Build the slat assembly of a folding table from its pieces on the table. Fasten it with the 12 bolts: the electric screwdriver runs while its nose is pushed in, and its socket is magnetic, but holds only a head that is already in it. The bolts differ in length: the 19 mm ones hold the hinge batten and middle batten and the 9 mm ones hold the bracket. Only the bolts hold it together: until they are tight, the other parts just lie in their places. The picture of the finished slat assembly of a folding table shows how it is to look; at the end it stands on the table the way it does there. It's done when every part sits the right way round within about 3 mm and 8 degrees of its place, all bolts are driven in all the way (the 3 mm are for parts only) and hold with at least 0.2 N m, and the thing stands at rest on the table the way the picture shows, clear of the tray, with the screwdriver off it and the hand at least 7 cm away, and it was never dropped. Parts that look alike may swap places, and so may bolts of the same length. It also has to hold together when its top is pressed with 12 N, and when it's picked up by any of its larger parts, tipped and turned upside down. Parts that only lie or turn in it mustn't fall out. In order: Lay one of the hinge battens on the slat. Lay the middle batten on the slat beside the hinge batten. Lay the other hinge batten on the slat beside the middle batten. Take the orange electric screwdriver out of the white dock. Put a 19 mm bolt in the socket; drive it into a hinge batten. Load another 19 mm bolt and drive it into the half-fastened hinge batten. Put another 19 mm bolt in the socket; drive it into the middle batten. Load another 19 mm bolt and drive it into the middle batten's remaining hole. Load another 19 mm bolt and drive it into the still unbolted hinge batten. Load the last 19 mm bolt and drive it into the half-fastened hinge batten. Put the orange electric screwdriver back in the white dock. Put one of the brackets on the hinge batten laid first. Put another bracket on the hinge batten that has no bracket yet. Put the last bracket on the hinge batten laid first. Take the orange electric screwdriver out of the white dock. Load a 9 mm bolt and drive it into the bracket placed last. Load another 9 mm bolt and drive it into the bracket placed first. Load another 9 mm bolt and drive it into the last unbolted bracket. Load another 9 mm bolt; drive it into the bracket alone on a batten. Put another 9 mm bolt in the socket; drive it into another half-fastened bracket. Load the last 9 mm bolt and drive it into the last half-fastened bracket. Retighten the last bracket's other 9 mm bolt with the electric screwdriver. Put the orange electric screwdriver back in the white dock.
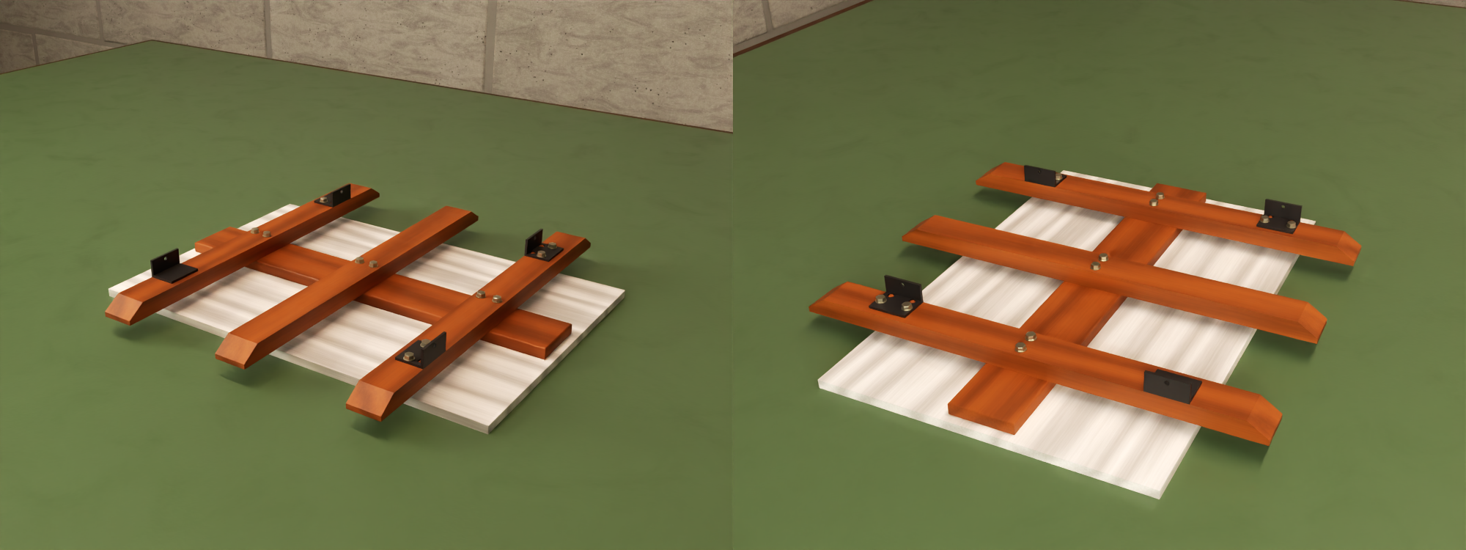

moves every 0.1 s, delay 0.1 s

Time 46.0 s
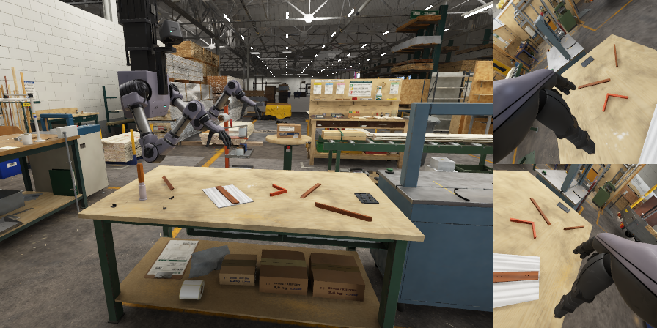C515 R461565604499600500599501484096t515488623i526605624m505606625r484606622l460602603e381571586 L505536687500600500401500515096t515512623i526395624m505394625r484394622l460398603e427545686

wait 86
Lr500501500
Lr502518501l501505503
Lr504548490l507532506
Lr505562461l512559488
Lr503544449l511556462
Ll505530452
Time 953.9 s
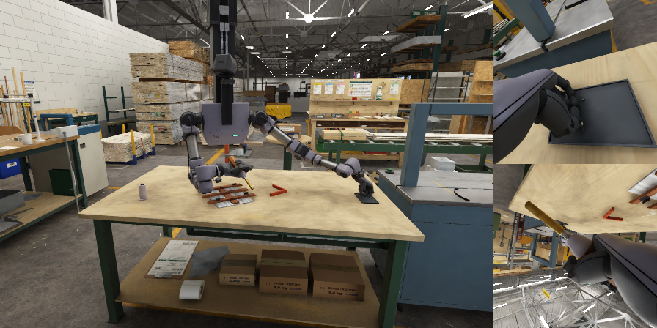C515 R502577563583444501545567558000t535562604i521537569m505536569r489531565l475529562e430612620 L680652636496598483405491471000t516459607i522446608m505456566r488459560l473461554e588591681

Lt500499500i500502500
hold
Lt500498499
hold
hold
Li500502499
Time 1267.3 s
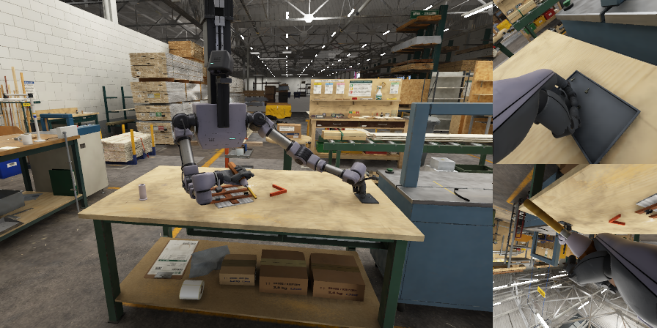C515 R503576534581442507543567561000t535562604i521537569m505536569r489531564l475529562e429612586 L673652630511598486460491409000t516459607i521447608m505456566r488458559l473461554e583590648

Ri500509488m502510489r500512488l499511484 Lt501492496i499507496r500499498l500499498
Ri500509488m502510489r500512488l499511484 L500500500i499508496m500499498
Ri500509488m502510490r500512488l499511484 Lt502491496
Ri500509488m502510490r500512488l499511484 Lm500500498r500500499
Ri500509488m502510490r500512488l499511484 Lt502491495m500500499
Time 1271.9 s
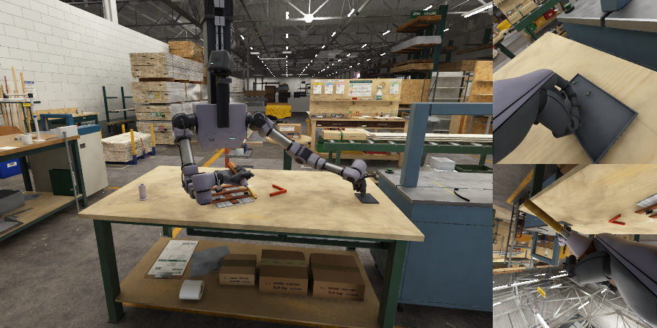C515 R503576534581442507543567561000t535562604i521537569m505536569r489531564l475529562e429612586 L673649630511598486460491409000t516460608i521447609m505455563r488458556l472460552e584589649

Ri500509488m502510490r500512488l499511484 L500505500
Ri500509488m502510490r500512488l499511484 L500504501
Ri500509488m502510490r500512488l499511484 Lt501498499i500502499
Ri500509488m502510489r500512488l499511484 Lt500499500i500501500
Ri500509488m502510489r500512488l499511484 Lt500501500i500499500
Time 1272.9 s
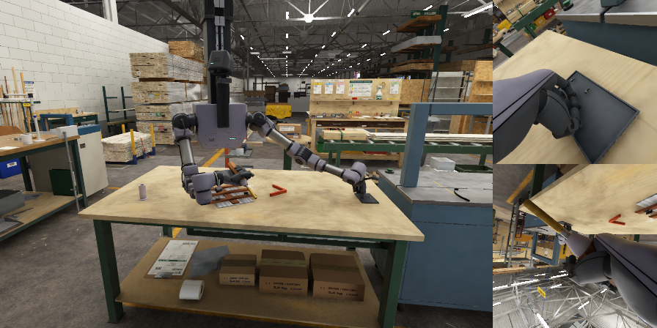C515 R503576533581442507543567561000t535562604i521537569m505536569r489531564l475529562e429612586 L673652630511598486460491409000t516462608i522446609m505455564r488458557l472461552e583590647

Ri500509488m502510489r500512488l499511484 Li500497501
Ri500509488m502510489r500512488l499511484 Li500498501
Ri500509488m502510490r500512488l499511484 L500499500
Ri500509488m502510490r500512488l499511484 L499495500
Ri500509488m502510490r500512488l499511484 L500491500i500499501
Ri500509488m502510489r500512488l499511484 L501487500i500501500m500500503r500501503l500501502
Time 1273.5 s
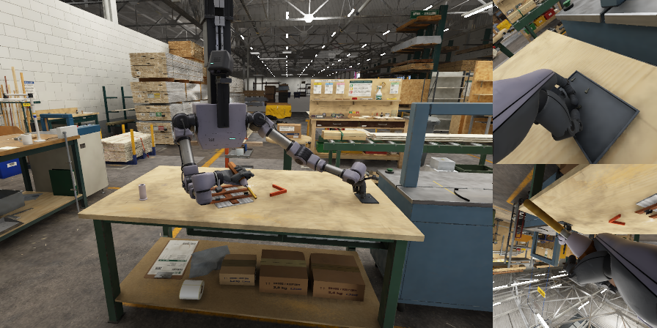C515 R503576533581442507543567561000t535562604i521537569m505536569r489531564l475529562e429612586 L673651630511598486460491409001t516465608i522441609m505456566r488459558l473461554e583590648

Ri500509488m502510489r500512488l499511484 L501486501i500501500m500500506r500501505l500501504
Ri500509488m502510489r500512488l499511484 L501486501t500501500m500500506r500501506l500501504
Ri500509488m502510490r500512488l499511484 L501490500m500500505l500500503
Ri500509488m502510490r500512488l499511484 Lr500500503l500500502
Ri500509488m502510490r500512488l499511484 L500498499
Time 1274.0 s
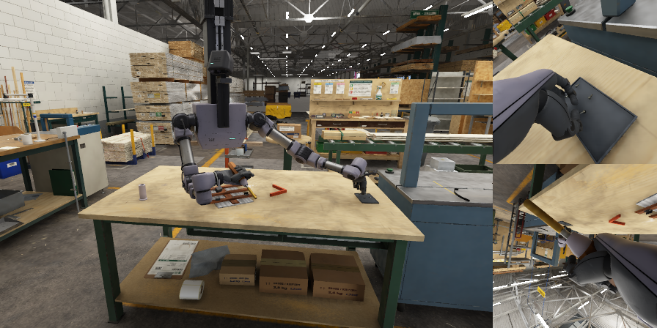C515 R503576534581442507542567561000t535562604i521537569m505536569r489531564l475529562e429612586 L674645630511598486460491409001t516465608i522442609m505456572r489460564l473462558e585589652

Ri500509488m502510489r500512488l499511484 Ll500500501
Ri500509488m502510489r500512488l499511484
Ri500509488m502510489r500512488l499511484
Ri500509488m502510490r500512488l499511484
Ri500509488m502510490r500512488l499511484 L500500500
Ri500509488m502510490r500512488l499511484
Ri500509488m502510489r500512488l499511484
Ri500509488m502510489r500512488l499511484
Ri500509488m502510489r500512488l499511484
Ri500509488m502510490r500512488l499511484
Ri500509488m502510490r500512488l499511484
Ri500509488m502510490r500512488l499511484
Ri500509488m502510489r500512488l499511484
Ri500509488m502510489r500512488l499511484
Ri500509488m502510489r500512488l499511484
Ri500509488m502510490r500512488l499511484
Ri500509488m502510490r500512488l499511484
Ri500509488m502510490r500512488l499511484
Ri500509488m502510489r500512488l499511484
Ri500509488m502510489r500512488l499511484
Ri500509488m502510489r500512488l499511484
Ri500509488m502510490r500512488l499511484
Ri500509488m502510490r500512488l499511484
Ri500509488m502510490r500512488l499511484
Ri500509488m502510489r500512488l499511484
Ri500509488m502510489r500512488l499511484
Ri500509488m502510489r500512488l499511484
Ri500509488m502510490r500512488l499511484
Ri500509488m502510490r500512488l499511484
Ri500509488m502510490r500512488l499511484
Ri500509488m502510489r500512488l499511484
Ri500509488m502510489r500512488l499511484
Ri500509488m502510489r500512488l499511484
Ri500509488m502510490r500512488l499511484
Ri500509488m502510490r500512488l499511484
Ri500509488m502510490r500512488l499511484
Ri500509488m502510489r500512488l499511484
Ri500509488m502510489r500512488l499511484
Ri500509488m502510489r500512488l499511484
Ri500509488m502510490r500512488l499511484
Ri500509488m502510490r500512488l499511484
Ri500509488m502510490r500512488l499511484
Ri500509488m502510489r500512488l499511484
Ri500509488m502510489r500512488l499511484
Ri500509488m502510489r500512488l499511484
Ri500509488m502510490r500512488l499511484
Ri500509488m502510490r500512488l499511484
Ri500509488m502510490r500512488l499511484
Ri500509488m502510489r500512488l499511484
Ri500509488m502510489r500512488l499511484
Ri500509488m502510489r500512488l499511484
Ri500509488m502510490r500512488l499511484
Ri500509488m502510490r500512488l499511484
Ri500509488m502510490r500512488l499511484
Ri500509488m502510489r500512488l499511484
Ri500509488m502510489r500512488l499511484
Ri500509488m502510489r500512488l499511484
Ri500509488m502510490r500512488l499511484
Ri500509488m502510490r500512488l499511484
Ri500509488m502510490r500512488l499511484
Ri500509488m502510489r500512488l499511484
Ri500509488m502510489r500512488l499511484
Ri500509488m502510489r500512488l499511484
Ri500509488m502510490r500512488l499511484
Ri500509488m502510490r500512488l499511484
Ri500509488m502510490r500512488l499511484
Ri500509488m502510489r500512488l499511484
Ri500509488m502510489r500512488l499511484
Ri500509488m502510489r500512488l499511484
Ri500509488m502510490r500512488l499511484
Ri500509488m502510490r500512488l499511484
Ri500509488m502510490r500512488l499511484
Ri500509488m502510489r500512488l499511484
Ri500509488m502510489r500512488l499511484
Ri500509488m502510489r500512488l499511484
Ri500509488m502510490r500512488l499511484
Ri500509488m502510490r500512488l499511484
Ri500509488m502510490r500512488l499511484
Ri500509488m502510489r500512488l499511484
Ri500509488m502510489r500512488l499511484
Ri500509488m502510489r500512488l499511484
Ri500509488m502510490r500512488l499511484
Ri500509488m502510490r500512488l499511484
Ri500509488m502510490r500512488l499511484
Ri500509488m502510489r500512488l499511484
Ri500509488m502510489r500512488l499511484
Ri500509488m502510489r500512488l499511484
Ri500509488m502510490r500512488l499511484
Ri500509488m502510490r500512488l499511484
Ri500509488m502510490r500512488l499511484
Ri500509488m502510489r500512488l499511484
Ri500509488m502510489r500512488l499511484
Ri500509488m502510489r500512488l499511484
Ri500509488m502510490r500512488l499511484
Ri500509488m502510490r500512488l499511484
Ri500509488m502510490r500512488l499511484
Ri500509488m502510489r500512488l499511484
Ri500509488m502510489r500512488l499511484
Ri500509488m502510489r500512488l499511484
Ri500509488m502510490r500512488l499511484
Ri500509488m502510490r500512488l499511484
Ri500509488m502510490r500512488l499511484
Ri500509488m502510489r500512488l499511484
Ri500509488m502510489r500512488l499511484
Ri500509488m502510489r500512488l499511484
Ri500509488m502510490r500512488l499511484
Ri500509488m502510490r500512488l499511484
Ri500509488m502510490r500512488l499511484 L501504499
Ri500509488m502510489r500512488l499511484 L502513497500501500500
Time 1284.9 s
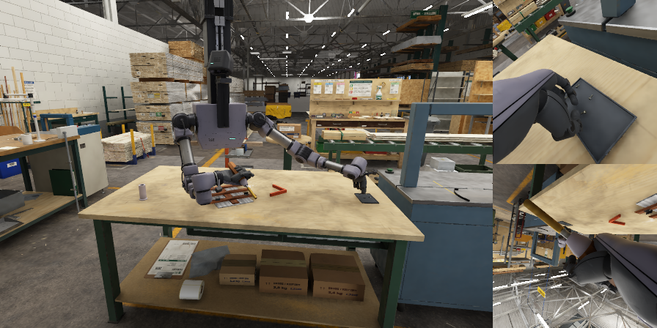C515 R503576533581442507543567561000t535562604i521537569m505536569r489531564l475529562e429612586 L674645630511598486460491409001t516465608i522442609m505456574r489460566l473462559e585589652

Ri500509488m502510489r500512488l499511484 L501518496
Ri500509488m502510489r500512488l499511484 L500515496
Ri500509488m502510490r500512488l499511484 L500509499
Ri500509488m502510490r500512488l499511484 L500505501
Ri500509488m502510490r500512488l499511484 L500503501
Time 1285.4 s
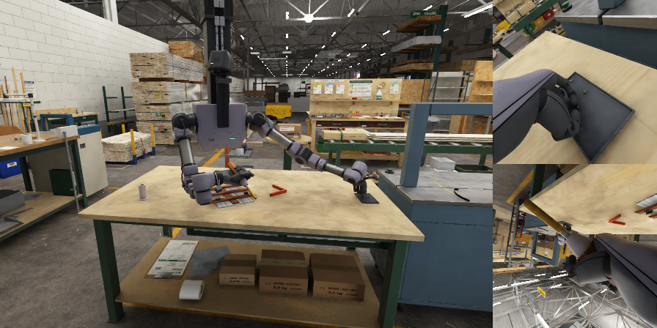C515 R503576533581442507543567561000t535562604i521537569m505536569r489531564l475529562e429612586 L674651629510598486459491409001t516465608i522442609m505456574r489460566l473462559e584589646

Ri500509488m502510489r500512488l499511484
Ri500509488m502510489r500512488l499511484
Ri500509488m502510489r500512488l499511484
Ri500509488m502510490r500512488l499511484
Ri500509488m502510490r500512488l499511484
Ri500509488m502510490r500512488l499511484
Ri500509488m502510489r500512488l499511484 L500501499
Ri500509488m502510489r500512488l499511484
Ri500509488m502510489r500512488l499511484 L500502499
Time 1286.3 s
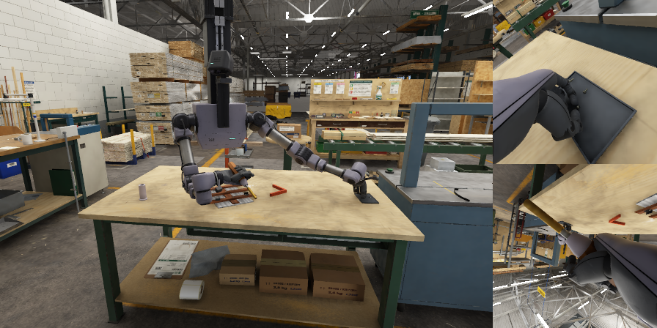C515 R503576534581442507543567561000t535562604i521537569m505536569r489531564l475529562e429612586 L674652630511598486459491409001t516465608i522442609m505456574r489460566l473462559e583589646

Ri500509488m502510490r500512488l499511484
Ri500509488m502510490r500512488l499511484
Ri500509488m502510490r500512488l499511484 Li500499501
Ri500509488m502510489r500512488l499511484 Li500499502
Ri500509488m502510489r500512488l499511484
Ri500509488m502510489r500512488l499511484
Ri500509488m502510490r500512488l499511484
Ri500509488m502510490r500512488l499511484 Li500499501
Ri500509488m502510490r500512488l499511484 Lt500499500i500500501
Ri500509488m502510489r500512488l499511484 L499502499t500497499i500503499m500500498r500500498l500500499
Ri500509488m502510489r500512488l499511484 Lm500500497r500500497l500500497
Ri500509488m502510489r500512488l499511484 Lm500500497r500500497
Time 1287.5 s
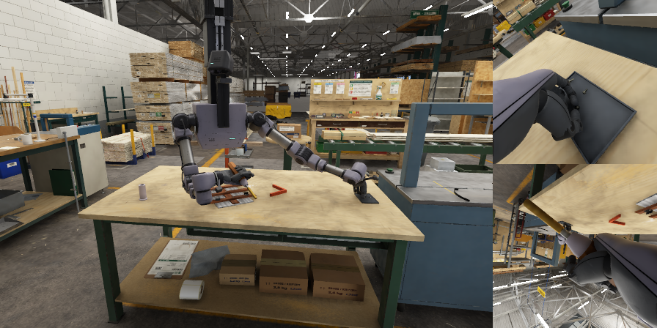C515 R503576534581442507543567561000t535562604i521537569m505536569r489531564l475529562e429612586 L674652630511598486459492409000t516465608i522443609m505456573r489460566l473462559e583589646

Ri500509488m502510490r500512488l499511484 Lt500498500i500501500m500500497r500500497
Ri500509488m502510490r500512488l499511484 Lt500498500i500501500m500500497r500500497l500500498
Ri500509488m502510490r500512488l499511484 L499501500m500500497
Ri500509488m502510489r500512488l499511484 Li500501500m500500497r500499498l500499498
Ri500509488m502510489r500512488l499511484 Lt500499500
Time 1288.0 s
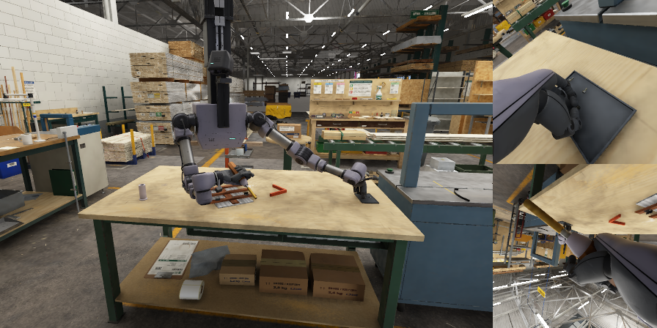C515 R503576533581442507543567561000t535562604i521537569m505536569r489531564l475529562e429612586 L674652629511598486459491409000t516461607i521447608m505456568r489460561l473462555e583589646

Ri500509488m502510489r500512488l499511484 Lr500499499l500499499
Ri500509488m502510490r500512488l499511484 Lt500499500i500501501
Ri500509488m502510490r500512488l499511484
Ri500509488m502510490r500512488l499511484 Li500501500
Ri500509488m502510489r500512488l499511484 Lt500498500i500501500
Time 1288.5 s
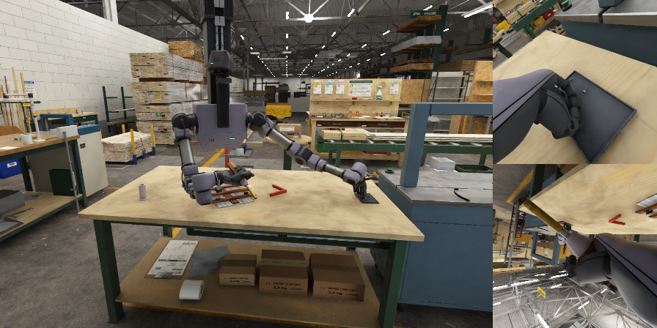C515 R503576534581442507543567561000t535562604i521537569m505536569r489531564l475529562e429612586 L674652630511598486459491409000t516461607i521448608m505456566r488458559l473461554e583589646

Ri500509488m502510489r500512488l499511484
Ri500509488m502510489r500512488l499511484
Ri500509488m502510490r500512488l499511484
Ri500509488m502510490r500512488l499511484 Lt500498499i500502499r500500499l500500499
Ri500509488m502510490r500512488l499511484 Lt500497499m500499499
Ri500509488m502510489r500512488l499511484
Ri500509488m502510489r500512488l499511484 Lr500499499
Ri500509488m502510489r500512488l499511484 Lm500500499l500499499
Ri500509488m502510490r500512488l499511484 L500501499
Ri500509488m502510490r500512488l499511484 L500499499
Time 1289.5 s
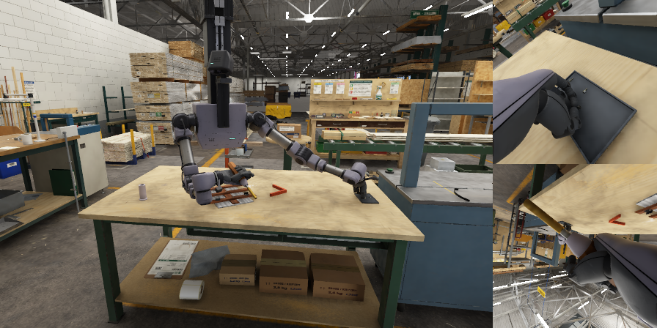C515 R503576533581442507543567561000t535562604i521537569m505536569r489531564l475529562e429612586 L674652630511598486459491409000t516460608i521448608m505455565r488458558l472461553e583589646

Ri500509488m502510490r500512488l499511484 L500497500
Ri500509488m502510489r500512488l499511484 L500495500i500503499
Ri500509488m502510489r500512488l499511484 L501492500t501497499
Ri500509488m502510489r500512488l499511484 L501490499
Ri500509488m502510490r500512488l499511484 L500493500
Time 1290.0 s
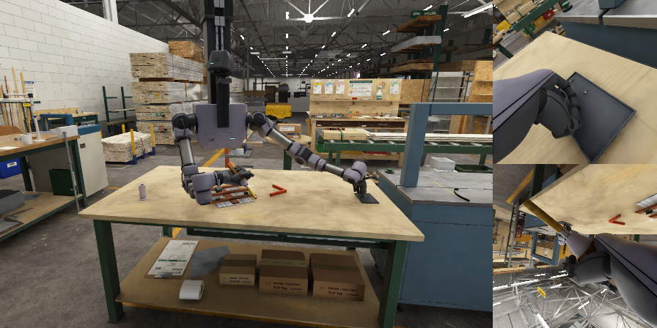C515 R503576534581442507543567561000t535562604i521537569m505536569r489531564l475529562e429612586 L674650629511598486459491409000t515460608i521448609m505455565r488457558l472460552e584589647

Ri500509488m502510490r500512488l499511484 L500497500i500503498
Ri500509488m502510490r500512488l499511484
Ri500509488m502510489r500512488l499511484
Ri500509488m502510489r500512488l499511484
Ri500509488m502510489r500512488l499511484 L500500500
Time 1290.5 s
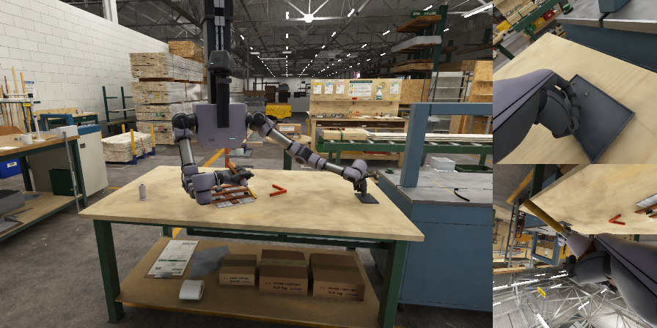C515 R503576533581442507543567561000t535562604i521537569m505536569r489531564l475529562e429612586 L674648629511598486459491409000t516460608i521448609m505455565r488457558l472460552e584589648

Ri500509488m502510490r500512488l499511484
Ri500509488m502510490r500512488l499511484
Ri500509488m502510490r500512488l499511484
Ri500509488m502510489r500512488l499511484
Ri500509488m502510489r500512488l499511484
Ri500509488m502510489r500512488l499511484
Ri500509488m502510490r500512488l499511484
Ri500509488m502510490r500512488l499511484
Ri500509488m502510490r500512488l499511484
Ri500509488m502510489r500512488l499511484
Ri500509488m502510489r500512488l499511484
Ri500509488m502510489r500512488l499511484
Ri500509488m502510490r500512488l499511484
Ri500509488m502510490r500512488l499511484
Ri500509488m502510490r500512488l499511484
Ri500509488m502510489r500512488l499511484
Ri500509488m502510489r500512488l499511484
Ri500509488m502510489r500512488l499511484
Ri500509488m502510490r500512488l499511484
Ri500509488m502510490r500512488l499511484
Ri500509488m502510490r500512488l499511484
Ri500509488m502510489r500512488l499511484
Ri500509488m502510489r500512488l499511484 Li500504498
Ri500509488m502510489r500512488l499511484
Ri500509488m502510490r500512488l499511484
Ri500509488m502510490r500512488l499511484 Lt501496498
Ri500509488m502510490r500512488l499511484
Ri500509488m502510489r500512488l499511484
Ri500509488m502510489r500512488l499511484
Ri500509488m502510489r500512488l499511484
Ri500509488m502510490r500512488l499511484
Ri500509488m502510490r500512488l499511484
Ri500509488m502510490r500512488l499511484
Ri500509488m502510489r500512488l499511484
Ri500509488m502510489r500512488l499511484
Ri500509488m502510489r500512488l499511484
Ri500509488m502510490r500512488l499511484
Ri500509488m502510490r500512488l499511484
Ri500509488m502510490r500512488l499511484
Ri500509488m502510489r500512488l499511484
Ri500509488m502510489r500512488l499511484
Ri500509488m502510489r500512488l499511484
Ri500509488m502510490r500512488l499511484
Ri500509488m502510490r500512488l499511484
Ri500509488m502510490r500512488l499511484
Ri500509488m502510489r500512488l499511484
Ri500509488m502510489r500512488l499511484
Ri500509488m502510489r500512488l499511484
Ri500509488m502510490r500512488l499511484
Ri500509488m502510490r500512488l499511484
Ri500509488m502510490r500512488l499511484
Ri500509488m502510489r500512488l499511484
Ri500509488m502510489r500512488l499511484
Ri500509488m502510489r500512488l499511484
Ri500509488m502510490r500512488l499511484
Ri500509488m502510490r500512488l499511484
Ri500509488m502510490r500512488l499511484
Ri500509488m502510489r500512488l499511484
Ri500509488m502510489r500512488l499511484 Lt502496498
Ri500509488m502510489r500512488l499511484
Ri500509488m502510490r500512488l499511484
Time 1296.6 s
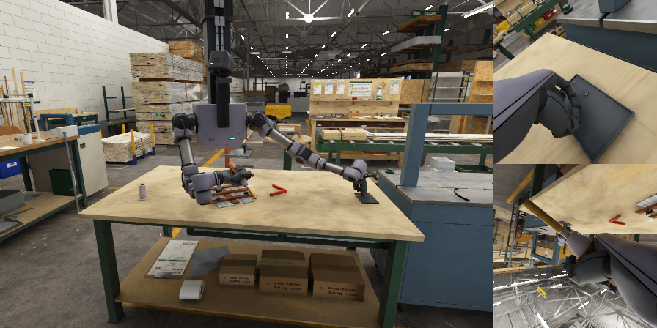C515 R503576533581442507543567561000t535562604i521537569m505536569r489531564l475529562e429612586 L674648629511598486459491409000t516460608i521448609m505455565r488457558l472460552e584589648

Ri500509488m502510490r500512488l499511484 Lt501496498
Ri500509488m502510490r500512488l499511484
Ri500509488m502510489r500512488l499511484
Ri500509488m502510489r500512488l499511484
Ri500509488m502510489r500512488l499511484
Ri500509488m502510490r500512488l499511484
Ri500509488m502510490r500512488l499511484
Ri500509488m502510490r500512488l499511484
Ri500509488m502510489r500512488l499511484
Ri500509488m502510489r500512488l499511484
Ri500509488m502510489r500512488l499511484
Ri500509488m502510490r500512488l499511484
Ri500509488m502510490r500512488l499511484
Ri500509488m502510490r500512488l499511484
Ri500509488m502510489r500512488l499511484
Ri500509488m502510489r500512488l499511484
Ri500509488m502510489r500512488l499511484
Ri500509488m502510490r500512488l499511484
Ri500509488m502510490r500512488l499511484
Ri500509488m502510490r500512488l499511484
Ri500509488m502510489r500512488l499511484
Ri500509488m502510489r500512488l499511484
Ri500509488m502510489r500512488l499511484
Ri500509488m502510490r500512488l499511484
Ri500509488m502510490r500512488l499511484 Lt500496498
Ri500509488m502510490r500512488l499511484
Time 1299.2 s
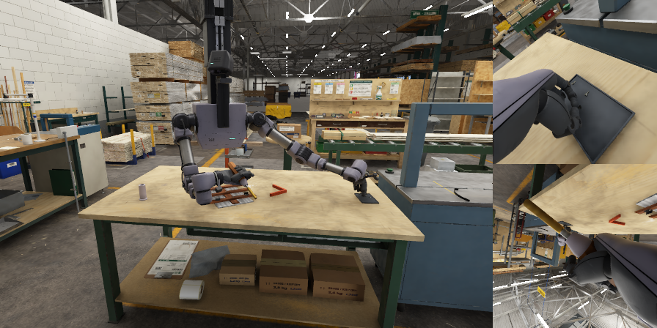C515 R503576533581442507543567561000t535562604i521537569m505536569r489531564l475529562e429612586 L674648629511598486459491409000t516460608i521448609m505455565r488457558l472460552e584589648

Ri500509488m502510489r500512488l499511484
Ri500509488m502510489r500512488l499511484
Ri500509488m502510489r500512488l499511484
Ri500509488m502510490r500512488l499511484
Ri500509488m502510490r500512488l499511484
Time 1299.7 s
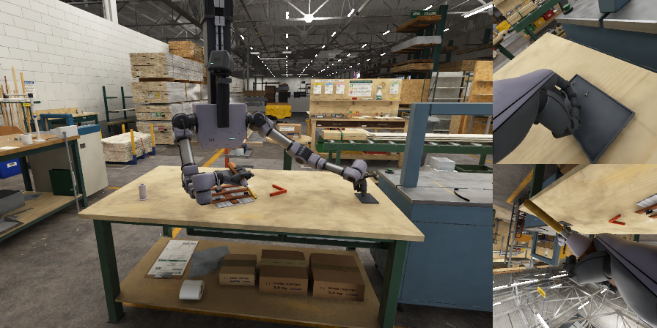C515 R503576533581442507543567561000t535562604i521537569m505536569r489531564l475529562e429612586 L674648629511598486459491409000t516460608i521448609m505455565r488457558l472460552e584589648

Ri500509488m502510490r500512488l499511484
Ri500509488m502510489r500512488l499511484
Ri500509488m502510489r500512488l499511484
Ri500509488m502510489r500512488l499511484
Ri500509488m502510489r500512488l499511484
Ri500509488m502510490r500512488l499511484
Ri500509488m502510490r500512488l499511484
Ri500509488m502510490r500512488l499511484
Ri500509488m502510489r500512488l499511484
Ri500509488m502510489r500512488l499511484
Ri500509488m502510489r500512488l499511484 Lt501496498
Ri500509488m502510490r500512488l499511484
Ri500509488m502510490r500512488l499511484
Ri500509488m502510490r500512488l499511484
Ri500509488m502510489r500512488l499511484
Ri500509488m502510489r500512488l499511484
Ri500509488m502510489r500512488l499511484 L500502500
Ri500509488m502510490r500512488l499511484 L500507500
Ri500509488m502510490r500512488l499511484 L500509499
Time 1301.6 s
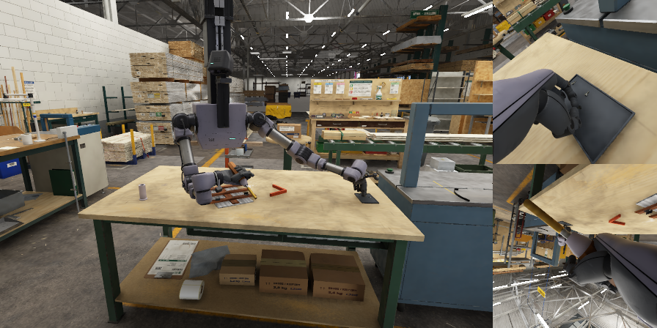C515 R503576534581442507543567561000t535562604i521537569m505536569r489531564l475529562e429612586 L674649630511598486459491409000t516460608i521448609m505455565r488457558l472460552e584589648

Ri500509488m502510490r500512488l499511484 L499508499
Ri500509488m502510489r500512488l499511484 L500505499
Ri500509488m502510489r500512488l499511484 L501504500
Ri500509488m502510489r500512488l499511484 Lt501498499i500502499
Ri500509488m502510490r500512488l499511484 Lt500500501i500500501
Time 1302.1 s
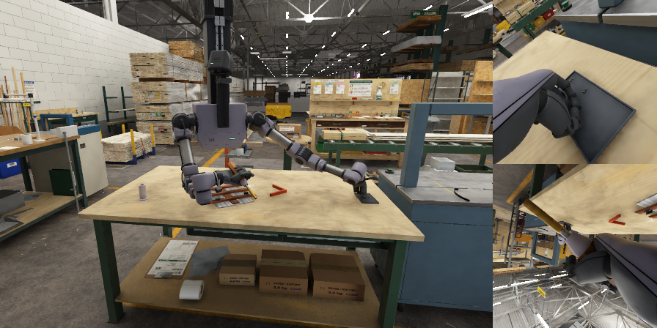C515 R503576534581442507543567561000t535562604i521537569m505536569r489531564l475529562e429612586 L674652629511598486459491409000t516460608i521448609m505455565r488457558l472460552e583589645

Ri500509488m502510490r500512488l499511484 Lt500501500i500499500
Ri500509488m502510490r500512488l499511484
Ri500509488m502510489r500512488l499511484 Lt500502500i500498500
Ri500509488m502510489r500512488l499511484 Lt500502500i500498500
Ri500509488m502510489r501512488l499511484 Lt500505501i501495501
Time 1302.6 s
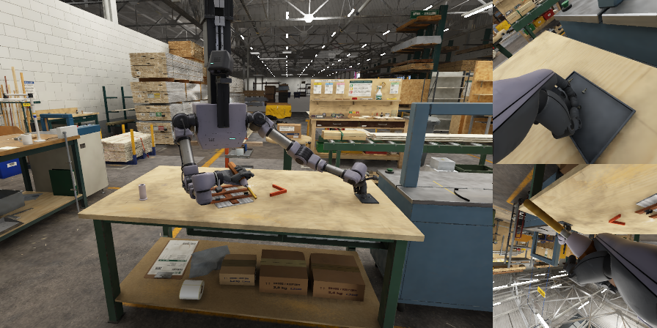C515 R503576533581442507543567561000t535562604i521537569m505536569r489531564l475529562e429612586 L674652629511598486459491409000t516461608i521448608m505455565r488457558l472460552e583589645

Ri500509488m502510490r501512488l499511484 Lt500505501i501495501
Ri500509488m502510490r501512488l499511484 Lt500505501i501495501
Ri500509488m502510490r501512488l499511484
Ri500509488m502510489r501512488l499511484 L499499501i500497501
Ri500509488m502510489r501512488l499511484 L499495501
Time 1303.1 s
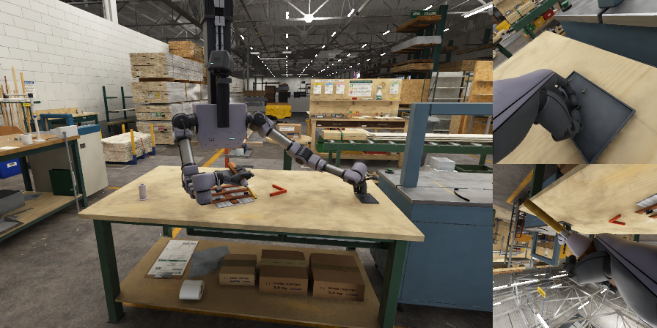C515 R503576533581442507543567561000t535562604i521537569m505536569r489531564l475529562e429612586 L674652629511598486459491409001t516466608i522443608m505455565r488457558l472460552e583589645

Ri500509488m502510489r501512488l499511484 L499491502t499500500
Ri500509488m502510490r501512488l499511484 L498487502t500498500i500500501m500501504r500501503l500501503
Ri500509488m502510490r501512488l499511484 L497485503m500500506r500501505l500501504
Ri500509488m502510490r501512488l499511484 L497486503i500501500m500500506r500502506l500501505
Ri500509488m502510489r501512488l499511484 L497490503m500500505r500501505l500501504
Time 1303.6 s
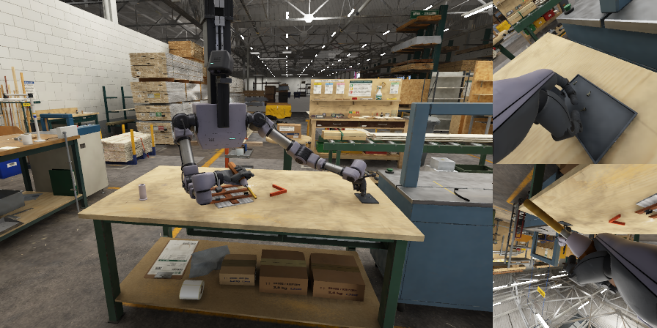C515 R503576533581442507542567561000t535562604i521537569m505536569r489531564l475529562e429612586 L673647630511598486459492409002t516465608i522441610m505456568r488458560l473461555e584590652

Ri500509488m502510489r501512488l499511484 Lm500501504r500501503l500501503
Ri500509488m502510489r501512488l499511484
Ri500509488m502510489r501512488l499511484 L500500499r500500501
Ri500509488m502510490r501512488l499511484 Lr500500501l500500501
Ri500509488m502510490r501512488l499511484
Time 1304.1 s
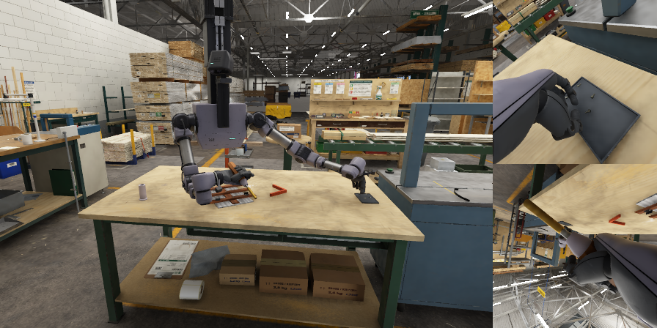C515 R503576533581442507543567561000t535562604i521537569m505536569r489531564l475529562e429612586 L672645631511598486459491409001t516465608i522442609m505457574r489460565l473462559e585589656

Ri500509488m502510490r501512488l499511484
Ri500509488m502510489r501512488l499511484
Ri500509488m502510489r501512488l499511484
Ri500509488m502510489r501512488l499511484
Ri500509488m502510490r501512488l499511484
Ri500509488m502510490r501512488l499511484
Ri500509488m502510490r501512488l499511484
Ri500509488m502510489r501512488l499511484
Ri500509488m502510489r501512488l499511484
Ri500509488m502510489r501512488l499511484
Ri500509488m502510490r501512488l499511484
Ri500509488m502510490r501512488l499511484
Ri500509488m502510490r501512488l499511484
Ri500509488m502510489r501512488l499511484
Ri500509488m502510489r501512488l499511484
Ri500509488m502510489r501512488l499511484
Ri500509488m502510490r501512488l499511484
Ri500509488m502510490r501512488l499511484
Ri500509488m502510490r501512488l499511484
Ri500509488m502510489r501512488l499511484
Ri500509488m502510489r501512488l499511484
Ri500509488m502510489r501512488l499511484
Ri500509488m502510490r501512488l499511484
Ri500509488m502510490r501512488l499511484
Ri500509488m502510490r501512488l499511484
Ri500509488m502510489r501512488l499511484
Ri500509488m502510489r501512488l499511484
Ri500509488m502510489r501512488l499511484
Ri500509488m502510490r501512488l499511484
Ri500509488m502510490r501512488l499511484
Ri500509488m502510490r501512488l499511484
Ri500509488m502510489r501512488l499511484
Ri500509488m502510489r501512488l499511484
Ri500509488m502510489r501512488l499511484
Ri500509488m502510489r501512488l499511484
Ri500509488m502510490r501512488l499511484
Ri500509488m502510490r501512488l499511484
Ri500509488m502510490r501512488l499511484
Ri500509488m502510489r501512488l499511484
Ri500509488m502510489r501512488l499511484
Ri500509488m502510489r501512488l499511484
Ri500509488m502510490r501512488l499511484
Ri500509488m502510490r501512488l499511484
Ri500509488m502510490r501512488l499511484
Ri500509488m502510489r501512488l499511484
Ri500509488m502510489r501512488l499511484
Ri500509488m502510489r501512488l499511484
Ri500509488m502510490r501512488l499511484
Ri500509488m502510490r501512488l499511484
Ri500509488m502510490r501512488l499511484
Ri500509488m502510489r501512488l499511484
Ri500509488m502510489r501512488l499511484
Ri500509488m502510489r501512488l499511484
Ri500509488m502510490r501512488l499511484
Ri500509488m502510490r501512488l499511484
Ri500509488m502510490r501512488l499511484
Ri500509488m502510489r501512488l499511484
Ri500509488m502510489r501512488l499511484
Ri500509488m502510489r501512488l499511484
Ri500509488m502510490r501512488l499511484
Ri500509488m502510490r501512488l499511484
Ri500509488m502510490r501512488l499511484
Ri500509488m502510489r501512488l499511484
Ri500509488m502510489r501512488l499511484
Ri500509488m502510489r501512488l499511484
Ri500509488m502510490r501512488l499511484
Ri500509488m502510490r501512488l499511484
Ri500509488m502510490r501512488l499511484
Ri500509488m502510489r501512488l499511484
Ri500509488m502510489r501512488l499511484
Ri500509488m502510489r501512488l499511484
Ri500509488m502510489r501512488l499511484
R501494499499500500500i500509488m502510490r501512488l499511484 L500495499
R501485497496500500500i500509488m502510490r501512488l499511484 L500485499500499499500
R502472495493500499500i500509488m502510490r501512488l499511484 L501473498501497499500
R504460494491500498500i500509488m502510489r501512488l499511484 L501463497502495498500
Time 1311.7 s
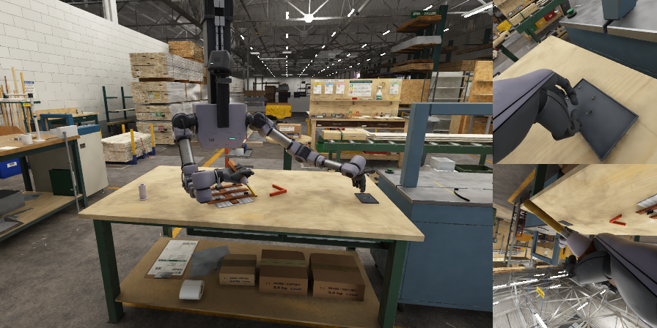C515 R503572533581442509543569558000t535562604i521537569m505536569r489531564l475529562e429611585 L672641631512598486460492409000t516465608i522442609m505457574r489460566l473462560e585589656

R505454492490500497500i500509488m502510489r501512488l499511484 L501459495501495498500
R504451490489500497500i500509488m502510489r501512488l499511484 L501457497501495498500
R503454490489500498500i500509488m502510490r501512488l499511484 L501460498502495499500
R501461491491500498500i500509488m502510490r501512488l499511484 L501467498502496499500
R500473493494500499500i500509488m502510490r501512488l499511484 L500478498501497500500
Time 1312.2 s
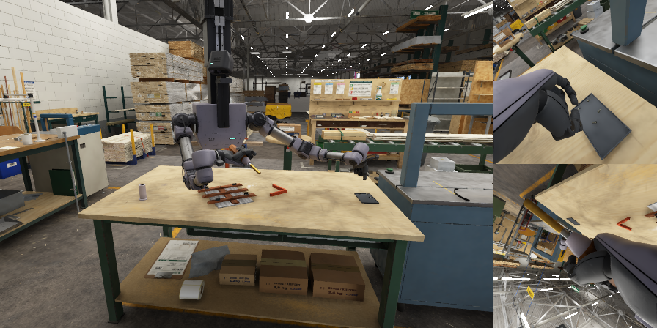C515 R505550529578440520547576545000t535562604i521537569m505536569r489531564l475529562e433601574 L673621630516598490468496405000t516465608i522442609m505457574r489460566l473462560e589583657

R500486497i500509488m502510489r501512488l499511484 L499489500
Ri500509488m502510489r501512488l499511484
R500499500500500500500i500509488m502510489r501512488l499511484
Ri500509488m502510489r501512488l499511484
Ri500509488m502510490r501512488l499511484
